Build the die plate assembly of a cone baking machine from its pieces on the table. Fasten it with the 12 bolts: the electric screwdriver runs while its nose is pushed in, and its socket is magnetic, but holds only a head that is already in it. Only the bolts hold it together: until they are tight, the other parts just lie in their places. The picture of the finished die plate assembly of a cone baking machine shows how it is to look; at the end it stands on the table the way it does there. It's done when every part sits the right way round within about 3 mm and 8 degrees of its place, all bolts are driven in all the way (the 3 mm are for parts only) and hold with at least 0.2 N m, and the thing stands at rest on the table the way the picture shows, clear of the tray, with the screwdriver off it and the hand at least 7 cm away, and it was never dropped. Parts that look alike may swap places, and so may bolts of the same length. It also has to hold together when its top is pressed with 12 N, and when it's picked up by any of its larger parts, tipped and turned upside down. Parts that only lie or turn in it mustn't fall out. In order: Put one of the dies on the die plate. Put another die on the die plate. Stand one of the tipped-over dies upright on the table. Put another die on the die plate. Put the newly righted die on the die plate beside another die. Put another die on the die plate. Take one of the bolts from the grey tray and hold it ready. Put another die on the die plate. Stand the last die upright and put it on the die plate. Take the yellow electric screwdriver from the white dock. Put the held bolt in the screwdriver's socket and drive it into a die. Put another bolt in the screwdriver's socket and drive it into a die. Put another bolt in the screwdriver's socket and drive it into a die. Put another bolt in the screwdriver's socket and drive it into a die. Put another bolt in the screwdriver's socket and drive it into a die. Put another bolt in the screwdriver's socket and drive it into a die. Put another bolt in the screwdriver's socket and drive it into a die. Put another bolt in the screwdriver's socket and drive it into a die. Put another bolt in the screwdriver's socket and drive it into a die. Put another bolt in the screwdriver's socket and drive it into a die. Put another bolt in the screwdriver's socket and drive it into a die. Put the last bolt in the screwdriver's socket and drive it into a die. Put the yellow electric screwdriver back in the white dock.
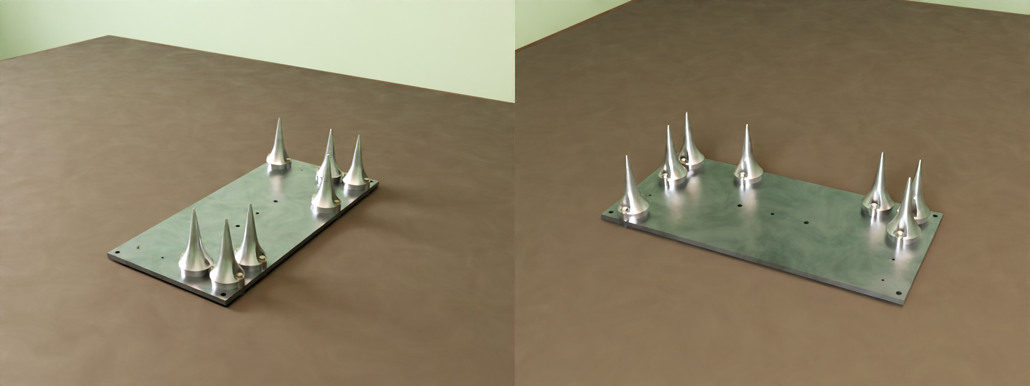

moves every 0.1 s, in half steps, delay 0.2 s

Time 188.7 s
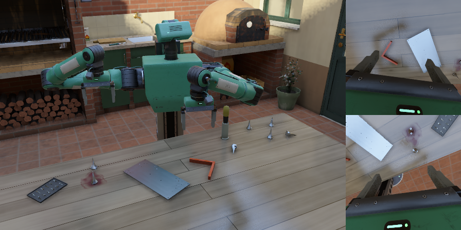C524 R417624565500600500401500486110e349610613 L524638527500600501401500486110e588622583

R503498503 L503498503
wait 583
R501492501 L500492503
R501478501e501482499 L500480503e496482498
R501464504e501464499 L503466503e499466499
R503454506e500454497 L504454504e499456499
R503446503e500446497 L503446503e499448499
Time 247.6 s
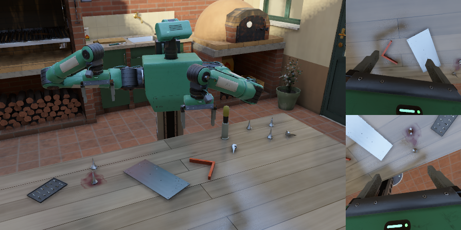C524 R417621564500600500401500486110e349608613 L524635527500600501401500486110e588620583

R501438501e500440497 L501440501e496440498
R503434503e500436497 L500434503e497436497
R503434503e499434496 L501432504e499436499
R501434504e497434494 L503434503e499438499
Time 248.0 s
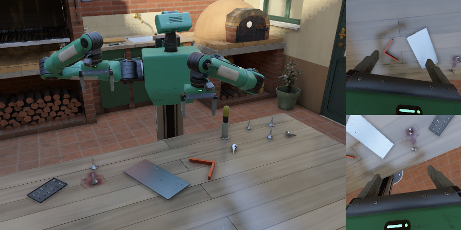C524 R417609565500600500401500486110e349597613 L524623527500600501401500486110e588608583

R501440504e496440493 L503440503e499442496
R501450501e495448491 L500450503e499450496
R501460501e495458491 L501462501e499462496
R503472503e493470490 L503474503
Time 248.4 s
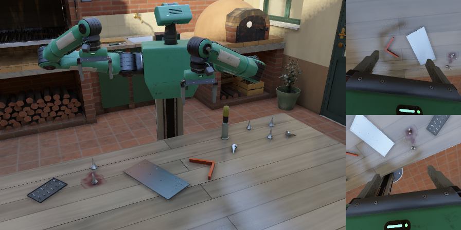C524 R417595565500600500401500486110e349583614 L524609527500600500401500486110e588594583

R503486503 L503486503
hold
hold
hold
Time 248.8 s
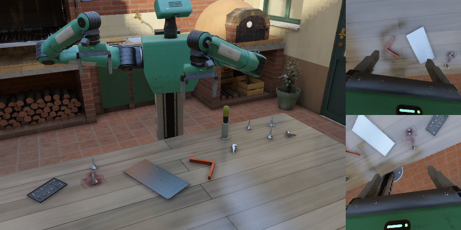C524 R417591565500600500401500486110e349577614 L524605527500600500401500486110e589588583

hold
hold
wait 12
R501504501500504500460 L507502507500502500460
R500526497500512500460 L520512522500506500460e532492511
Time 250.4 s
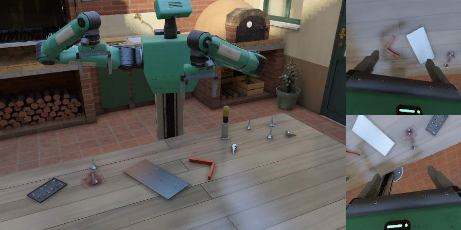C524 R417591565500600500401500486110e349577613 L524605527500600501401500486110e588588583

R496552493500522500460 L535526538499510501460e563480526
R493576490499534501460e488528514 L550536551499514501460e582476539
R492590486499542501476 L559544560500518500500e587474547
R491592481500544500500 L561544566501520501500e586468554
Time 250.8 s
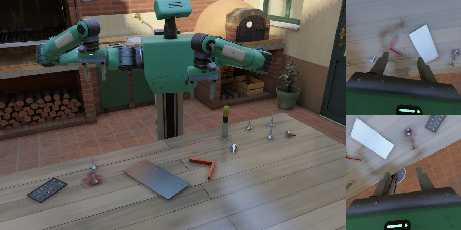C524 R416600563500600501400500498050e348579615 L529610532500600500400500492056e596586586

R488594481500542500500 L562548568501520501500e581488556
R487594480500542500500 L565548568501520501500
R488594478497544500500 L567548569501520501500
R491596478499544501500 L567548569501520499500
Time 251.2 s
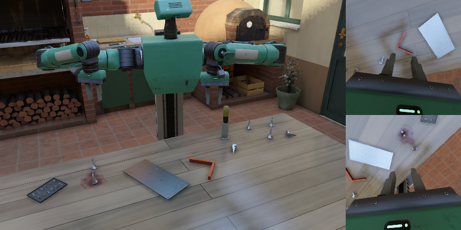C524 R413621558500600501405500531036e345586618 L543620546500600500400500506037e616581598

R491596478500544500500e500516497 L565546568501520499500
R488598478499544499500 L563546565500520500500e561526563
R488596478497544500500 L563548565500518500500
R491596481499542501500 L564546566500518500500
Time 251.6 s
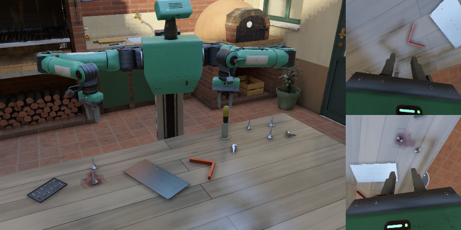C524 R410643553500600501421500561036e344591619 L557631560500600500402500522037e632588610

R492598483499542501500 L565550568503520500500
R489596480499544501500 L564546566501520501500
R488598481499544499500 L561544566500520500500
R489596480499546499500 L562546568500520500500
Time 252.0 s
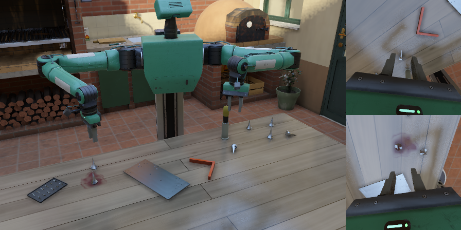C524 R408665548499600501445499584036e345594616 L571642574500600500407500536037e645594627

R489594480497544500500 L562548568500520500500
R491588484499538501500 L562546568501518499500
R495580488500528500500 L560542567501518499500
R498572491499514499500 L560544567500520500500
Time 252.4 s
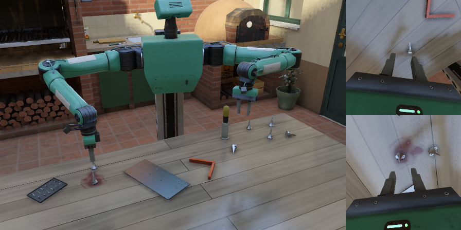C524 R405687544500600501476499597036e348600611 L585652589499600500413500550037e654599648

R499562496 L562546568500520500500
R500548500 L563548565500520500500
R501534501499500501500 L563548562500518500500
R500518500 L561548563500518500500
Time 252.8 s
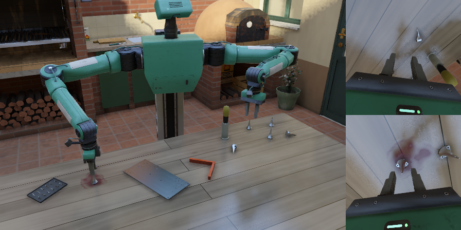C524 R405702542500600501486499599036e351605607 L599663603499600500422499562037e659601672

L560548565500520500500
L564550566500520500500
L565548565499518499500
L563546565499518499500
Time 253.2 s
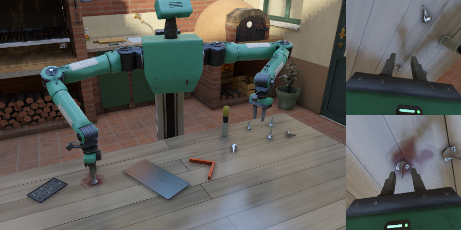C524 R405706542500600500486500599036e352607605 L613674617499600500432499573037e658598694

L560546567501520499500e479482566
Re503494494 L561548566501520499500
L559548560500520500500
L552548556500520500500
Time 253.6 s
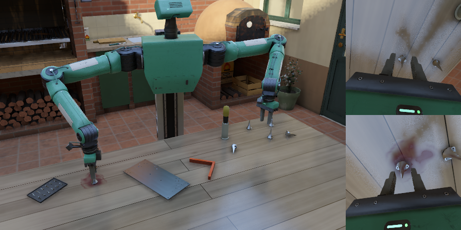C524 R405706542500600500486500599036e352607605 L627685631499600501444499583037e653593711

L541550547500516500500e492494518
L527556532
L515556516
L505548506
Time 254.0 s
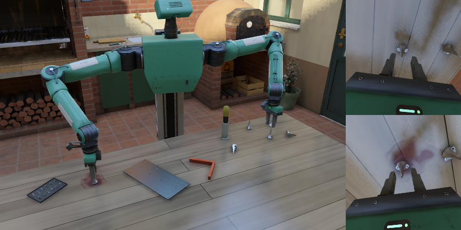C524 R405706542500600500486500599036e353606604 L638698642499600501455499589037e650590717

L500534503499500499500
L497516503
hold
hold
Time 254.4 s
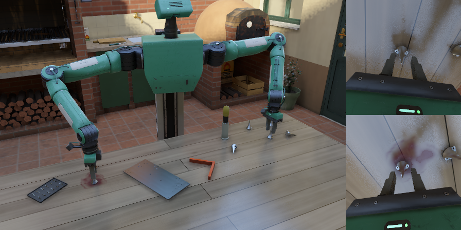C524 R405706542500600500486500599036e353606604 L639707643499600500455499589037e652591713

hold
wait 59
R499498501500500500488 L499498501500500500487
R497500500 L500498497
R496504498 L502498493
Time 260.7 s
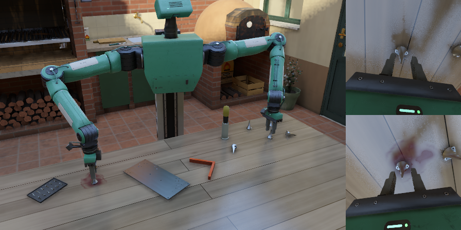C524 R405706542500600500486500599036e352606604 L639706643499600500455500589037e652591713

L502498493
hold
hold
R499498501500500500476 L500500503500500500476
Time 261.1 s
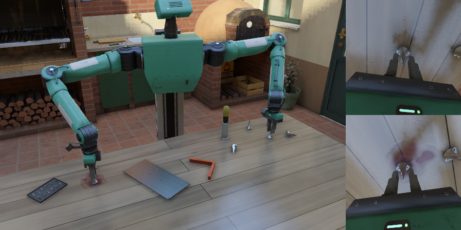C524 R404707541500600500486500599024e353606604 L639706642499600500455499589024e653591712

hold
hold
hold
hold
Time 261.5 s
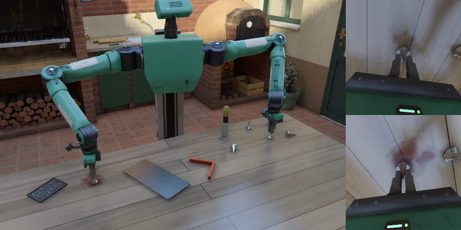C524 R404706541500600500486499599007e353606604 L639706642499600500455499589008e653591712

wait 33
L499496501
L499476501
L497454500
L479450489500502500500e492500518
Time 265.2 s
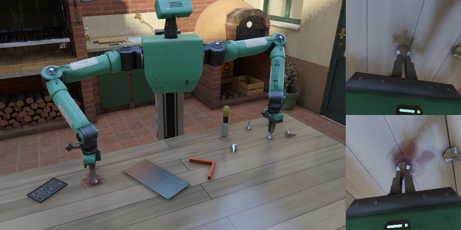C524 R404706541500600501486499599007e353606604 L639706642499600500455499589007e653591712

L460458474500506500500
L442472458500514500500
L426482446500522500500
L419490442500524500500
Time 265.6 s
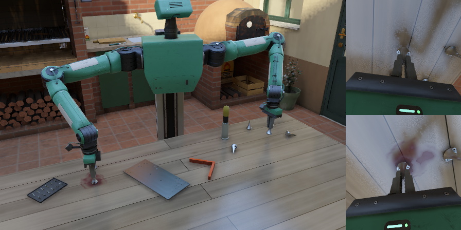C524 R404706541500600500486499599007e353607604 L633696638499600500458499591007e653592712

L417494440499522501500
L415496440500522503500
L413496439500522503500
L415496437499522501500
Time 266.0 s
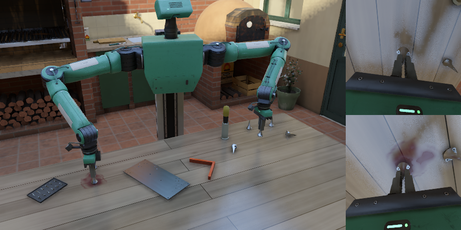C524 R404706541499600501486499599007e353607604 L617695626499600500472499596007e657597699

L416494436499522501500e502532381
L416494439500522500500
L417494440500522500500
L416496442499522501500
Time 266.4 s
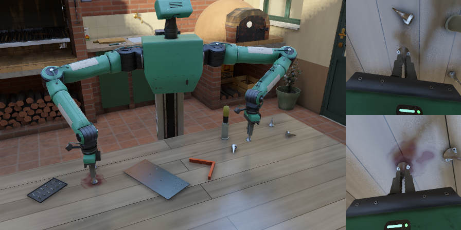C524 R404706541499600501486499599007e353606604 L598694612498600501489499599007e659605675

L416496442499522501500
L416496442499522501500
L415494440499522501500
L416494442499520501500
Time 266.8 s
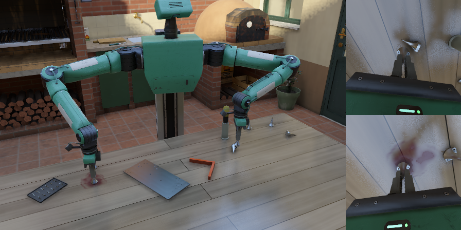C524 R404706541500600501486499599007e353606604 L580693599498600501506499600007e654611650

L416496442499520501500e442512396
L417496440500522500500
L418496437499522501500
L415496437499522501500
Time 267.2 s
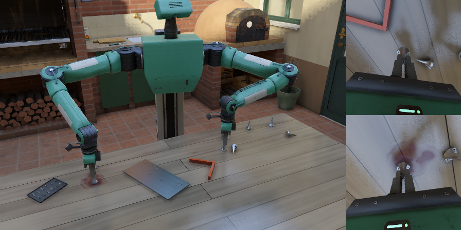C524 R404706541500600501486499599007e352606604 L561693586498600501522500597007e643616626

L415496440499522501500
L417494440499522501500
L420494440499522501500
L420494440497522500500e419498439
